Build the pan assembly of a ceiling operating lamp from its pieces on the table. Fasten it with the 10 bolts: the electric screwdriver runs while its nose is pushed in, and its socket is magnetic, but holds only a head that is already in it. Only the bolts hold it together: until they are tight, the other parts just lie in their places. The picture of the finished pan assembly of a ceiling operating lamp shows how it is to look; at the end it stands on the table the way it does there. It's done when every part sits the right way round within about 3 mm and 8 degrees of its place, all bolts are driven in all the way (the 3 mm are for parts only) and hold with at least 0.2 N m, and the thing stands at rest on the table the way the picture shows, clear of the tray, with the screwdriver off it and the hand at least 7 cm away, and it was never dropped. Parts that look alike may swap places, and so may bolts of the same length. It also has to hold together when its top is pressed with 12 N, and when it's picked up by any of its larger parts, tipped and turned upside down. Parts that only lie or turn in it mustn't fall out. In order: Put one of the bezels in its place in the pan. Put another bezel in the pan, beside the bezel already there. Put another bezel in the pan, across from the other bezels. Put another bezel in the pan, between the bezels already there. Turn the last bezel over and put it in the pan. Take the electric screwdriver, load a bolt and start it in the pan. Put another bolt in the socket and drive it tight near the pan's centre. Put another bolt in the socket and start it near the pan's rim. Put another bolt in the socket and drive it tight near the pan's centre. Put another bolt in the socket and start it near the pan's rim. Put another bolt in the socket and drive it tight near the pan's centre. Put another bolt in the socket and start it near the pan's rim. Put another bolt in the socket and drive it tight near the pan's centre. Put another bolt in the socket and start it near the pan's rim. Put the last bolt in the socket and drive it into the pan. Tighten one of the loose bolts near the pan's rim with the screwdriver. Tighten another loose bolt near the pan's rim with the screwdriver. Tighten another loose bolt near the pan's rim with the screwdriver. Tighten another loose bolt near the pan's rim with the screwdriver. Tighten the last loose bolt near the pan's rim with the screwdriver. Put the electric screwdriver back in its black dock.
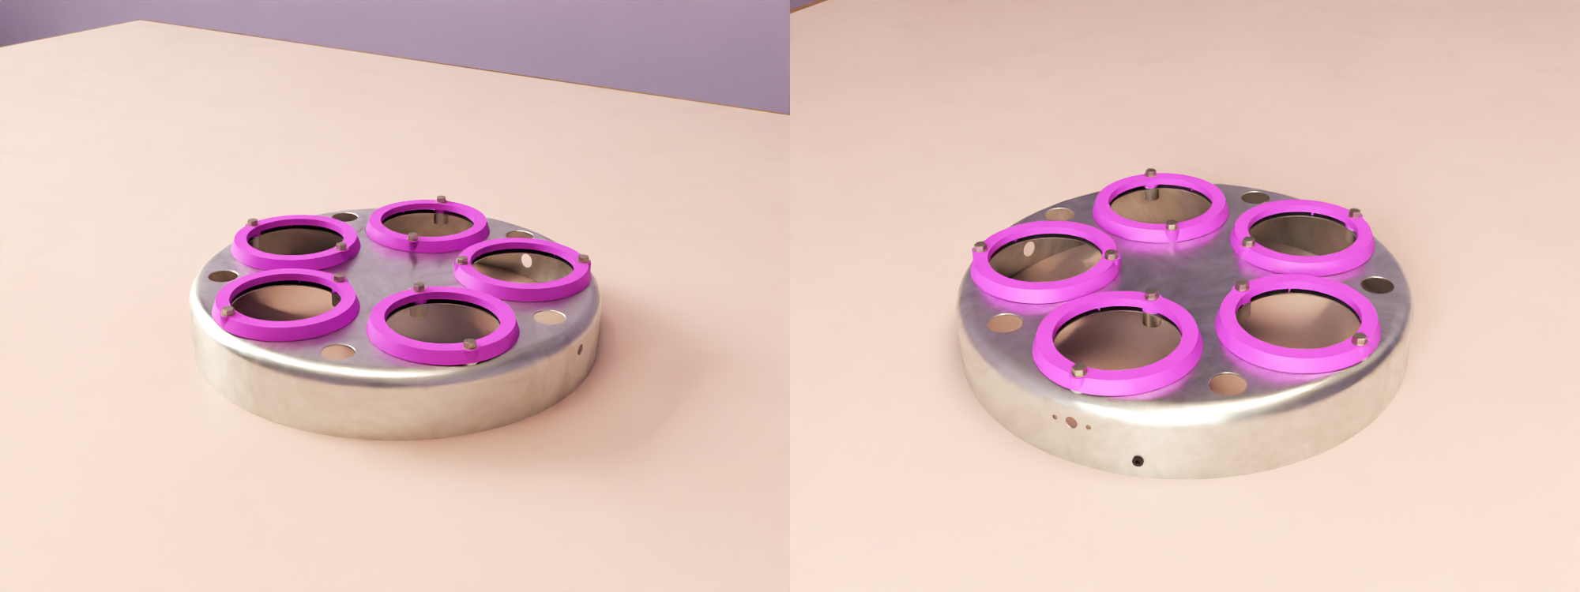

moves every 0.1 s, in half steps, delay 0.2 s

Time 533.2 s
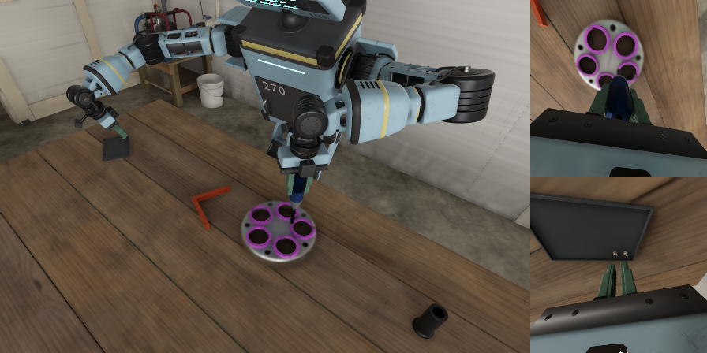C541 R363670499533590528436500577010e394594536 L525629384499600501598500520033e601561388

hold
hold
hold
hold
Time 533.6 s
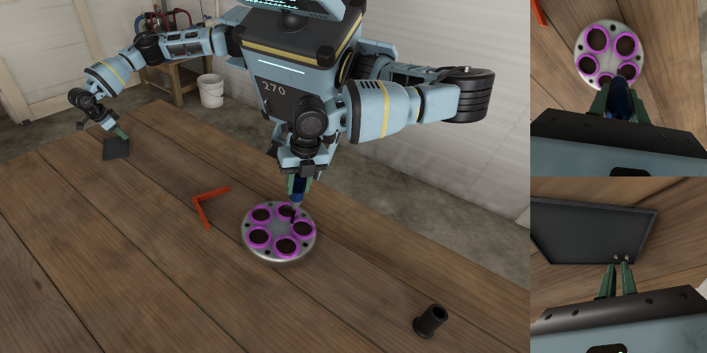C541 R363672499533590528436500577010e394595535 L525629384499600501598500520033e601561388

hold
hold
hold
hold
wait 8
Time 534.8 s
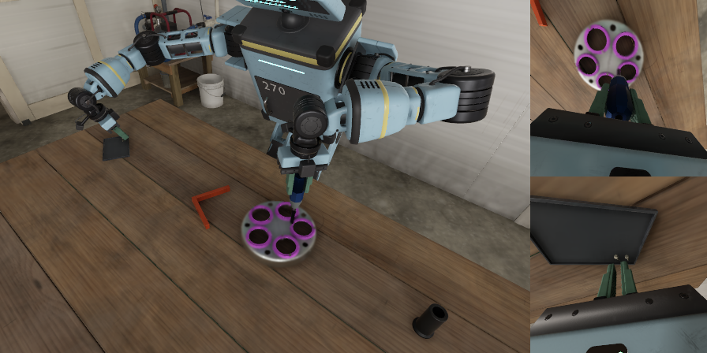C541 R363672499533590528436500577010e394595535 L525629384499600501598500520033e601561388

hold
hold
hold
hold
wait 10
